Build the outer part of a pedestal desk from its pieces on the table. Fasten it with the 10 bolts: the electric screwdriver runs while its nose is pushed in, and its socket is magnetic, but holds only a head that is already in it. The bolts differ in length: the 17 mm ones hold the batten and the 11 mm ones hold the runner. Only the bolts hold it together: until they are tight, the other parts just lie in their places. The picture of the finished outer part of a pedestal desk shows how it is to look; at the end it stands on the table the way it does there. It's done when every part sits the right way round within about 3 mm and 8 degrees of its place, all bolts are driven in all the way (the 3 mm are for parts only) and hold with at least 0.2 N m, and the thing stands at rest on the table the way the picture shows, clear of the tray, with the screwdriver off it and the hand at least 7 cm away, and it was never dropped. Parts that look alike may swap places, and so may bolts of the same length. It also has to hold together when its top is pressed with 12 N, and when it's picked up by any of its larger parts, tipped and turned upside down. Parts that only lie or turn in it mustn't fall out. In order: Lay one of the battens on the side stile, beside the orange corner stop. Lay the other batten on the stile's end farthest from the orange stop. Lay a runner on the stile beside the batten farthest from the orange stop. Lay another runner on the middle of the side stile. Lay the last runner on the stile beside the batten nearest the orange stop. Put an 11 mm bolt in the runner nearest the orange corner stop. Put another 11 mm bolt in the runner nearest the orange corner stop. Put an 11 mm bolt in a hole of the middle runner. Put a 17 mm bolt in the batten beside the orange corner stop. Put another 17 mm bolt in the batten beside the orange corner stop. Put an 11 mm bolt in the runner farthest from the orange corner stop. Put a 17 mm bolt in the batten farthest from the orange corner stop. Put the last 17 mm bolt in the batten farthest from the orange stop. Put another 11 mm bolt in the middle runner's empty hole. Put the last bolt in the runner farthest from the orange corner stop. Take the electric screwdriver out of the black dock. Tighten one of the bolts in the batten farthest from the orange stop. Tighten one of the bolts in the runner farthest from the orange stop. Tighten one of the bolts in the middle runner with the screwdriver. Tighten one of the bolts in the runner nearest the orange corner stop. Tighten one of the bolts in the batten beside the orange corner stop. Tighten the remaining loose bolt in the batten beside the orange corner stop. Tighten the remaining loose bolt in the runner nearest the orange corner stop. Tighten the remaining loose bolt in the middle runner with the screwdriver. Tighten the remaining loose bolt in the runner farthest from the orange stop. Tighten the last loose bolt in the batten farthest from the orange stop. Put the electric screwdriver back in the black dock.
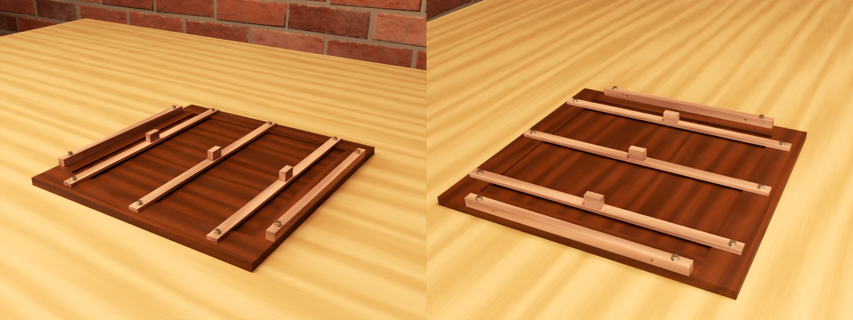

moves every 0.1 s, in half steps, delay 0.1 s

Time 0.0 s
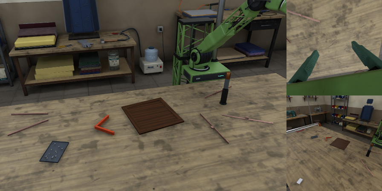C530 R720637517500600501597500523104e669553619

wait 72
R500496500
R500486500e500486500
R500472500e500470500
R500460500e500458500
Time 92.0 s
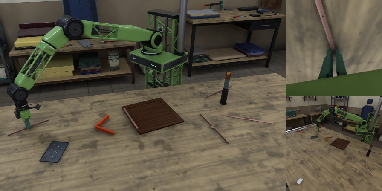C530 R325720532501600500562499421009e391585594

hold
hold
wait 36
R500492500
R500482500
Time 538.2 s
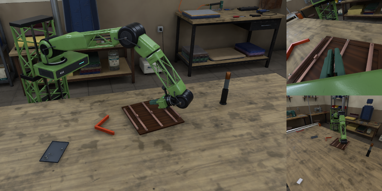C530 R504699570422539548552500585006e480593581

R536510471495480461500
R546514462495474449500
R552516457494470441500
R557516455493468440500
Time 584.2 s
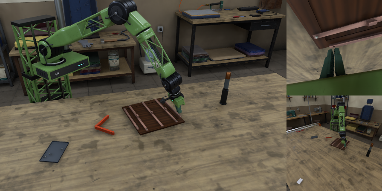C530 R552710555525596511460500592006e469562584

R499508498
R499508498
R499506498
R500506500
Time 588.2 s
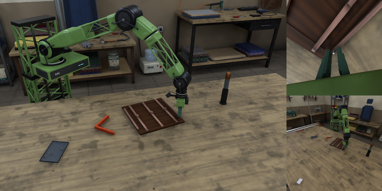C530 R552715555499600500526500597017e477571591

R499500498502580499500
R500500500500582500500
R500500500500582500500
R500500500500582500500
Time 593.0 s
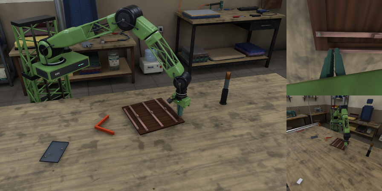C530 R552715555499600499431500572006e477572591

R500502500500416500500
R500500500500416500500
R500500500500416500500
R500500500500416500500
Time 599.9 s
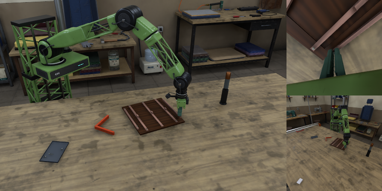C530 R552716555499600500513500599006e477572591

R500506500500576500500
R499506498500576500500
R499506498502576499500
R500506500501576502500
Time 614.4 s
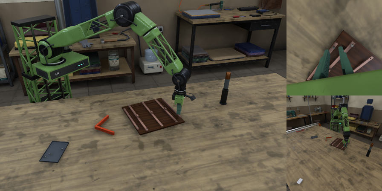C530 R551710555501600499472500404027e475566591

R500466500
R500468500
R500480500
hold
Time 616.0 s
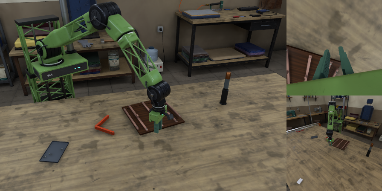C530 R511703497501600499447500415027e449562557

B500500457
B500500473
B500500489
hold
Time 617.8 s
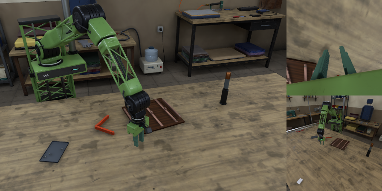C530 R489702476501600499440500420032e431561540

R439478495508460488508
R430480493508454488500
R425482494509450486507
R421482495511450485500
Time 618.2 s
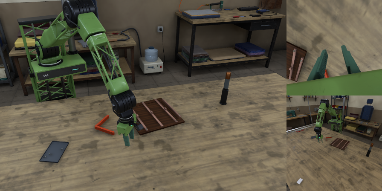C530 R477699476509599505465508407042e421554536

R418482495511448485507
R417486496509446486500
R413488494510444484507
R407490494511440482500
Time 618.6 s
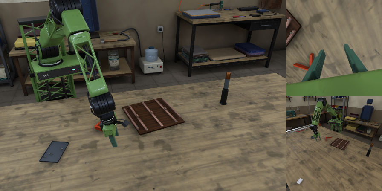C530 R460695475515597517504517401057e408549530

R400492492511438482507
R398496493511436482500
R395498496511436482507
R394502495511436482500
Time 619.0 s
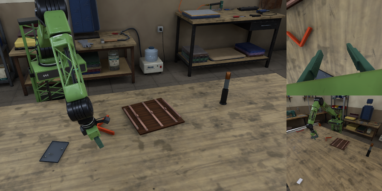C530 R439693473517593532549520415073e394548523

R393504493512436484507
R394508492512436484500
R397514492511436482507
R396516493511436482500
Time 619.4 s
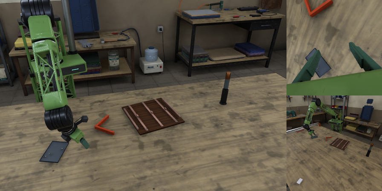C530 R416694472511588546584517449088e382552515

R396518493512436484505
R403520492511440485500
R413520492509448486503
R432518493508460491500
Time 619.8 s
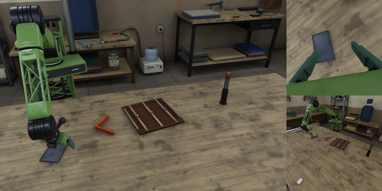C530 R394697471499583556600506493101e373557509

R455512494503474495500
R480506499502486499500
R493502501
hold
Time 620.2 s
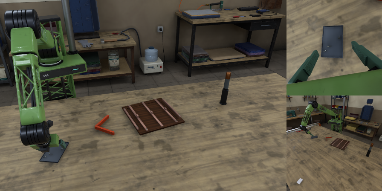C530 R384700470492581558599500514104e369560506

R500500500
hold
hold
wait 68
R500492500
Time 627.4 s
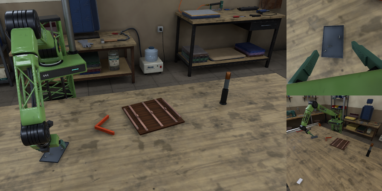C530 R384700470491581558599501514104e370560506

R500478500
R500468500
R500464500
R500472500
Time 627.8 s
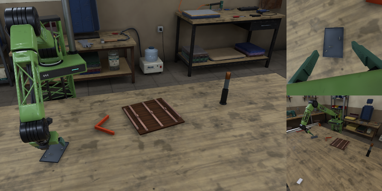C530 R384695470491581558599501514104e369558507

hold
hold
hold
hold
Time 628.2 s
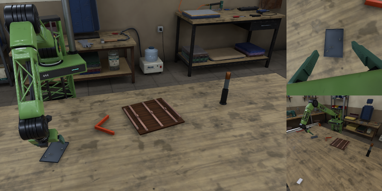C530 R384693470491581558599501514104e369555509

R500500497 B501500498
B501500489
B499500472
B499500455
B501500442
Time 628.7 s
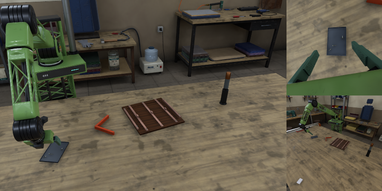C530 R377693467493581558599501511104e363556507

R500502500 B501500437
B500500438
B499500446
B500500460
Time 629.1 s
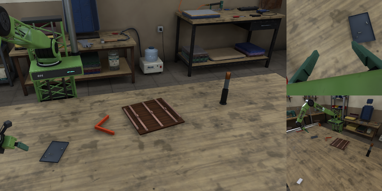C530 R340693460504581558600501493104e334555502

B501500478
hold
hold
hold
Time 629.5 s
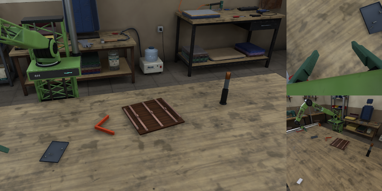C530 R323693459509581558599500485104e320556501

hold
hold
hold
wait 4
R500500500500500500496
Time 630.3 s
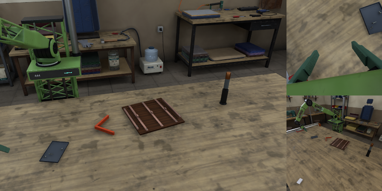C530 R324693459508581558599501485104e321555501

R507502502502504499500
R517504507503512497492
R533508513506524492500
R553510520509536486488
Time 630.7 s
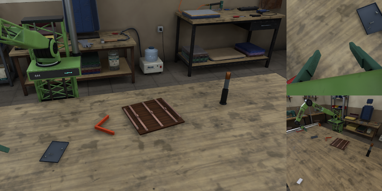C530 R327693460513580558598500479091e321556501

R568516526514548482500
R579518529515556481487
R583520528516560478500
R583516525517562477488
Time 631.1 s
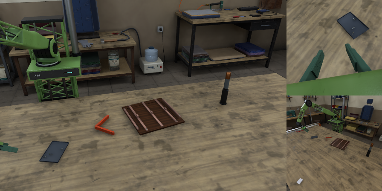C530 R341697466543571556584492446066e318558500

R582516524517562477500
R582514524517562477487
R581514522517562477500
R578516519518562479489
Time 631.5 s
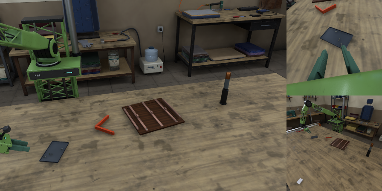C530 R359700471574556537550490414041e315560499

R573518516517560480500
R567522513514556482497
R552526510511546485500
R536528508508532491500
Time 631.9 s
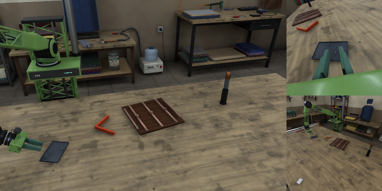C530 R374704474590542508510497401026e317564497

R520526504506518495500
R508520501503508497500
R502512499
hold
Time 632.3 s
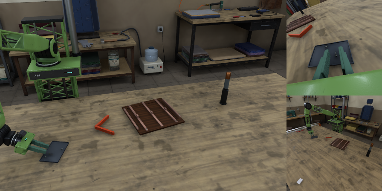C530 R378709475592539499498501400026e320570494

hold
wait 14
R500500500500500500495
R503504500
R507510502500500500488
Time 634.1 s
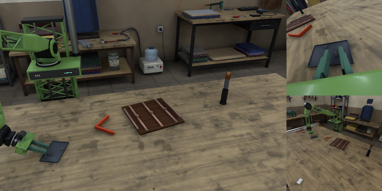C530 R378709475592539499498500400021e320570494

R511516501
R513522502
R510522502500498500497
R507518502
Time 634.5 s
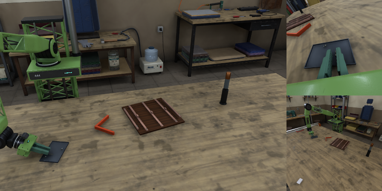C530 R380713476592539499499501400010e322573493

R504512502
R501508502
R500504500
R500504500500500500489
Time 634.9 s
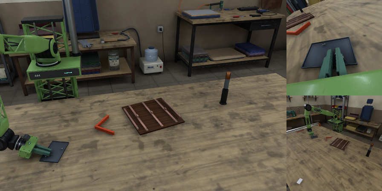C530 R381715476592538500499500400011e323576492

hold
hold
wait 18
R500500500
R500492500
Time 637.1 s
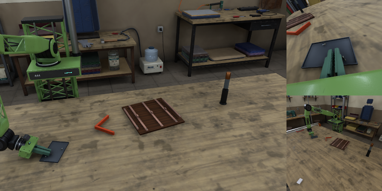C530 R381715476592538500499501400006e322576492

R500476500
R500458500
R500446500
R500440500
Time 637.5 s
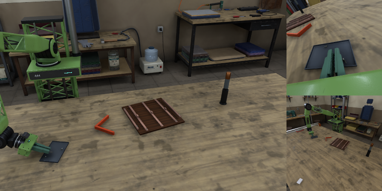C530 R381711476592539499499500400006e323572494

R500446500
R500458500
R500474500
hold
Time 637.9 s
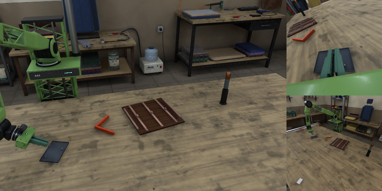C530 R381700476592539499499500400006e323561498

hold
hold
hold
B500500501
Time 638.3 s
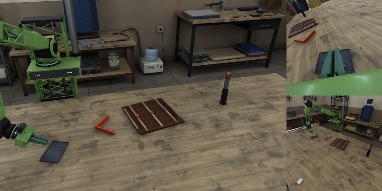C530 R381698476592538500499500400006e323560499

B500500506
B500500516
B500500528
B500500538
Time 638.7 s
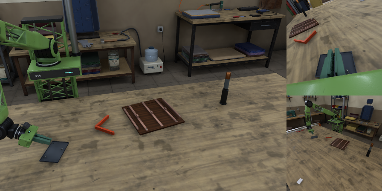C530 R387698478592538502502500400006e326560499

B500500548
B500500556
B500500564
B500500570
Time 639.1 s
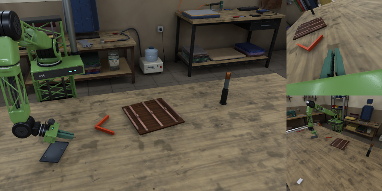C530 R414698490591538516517500402006e349560501

B500500575
B500500579
B500500581
B500500581
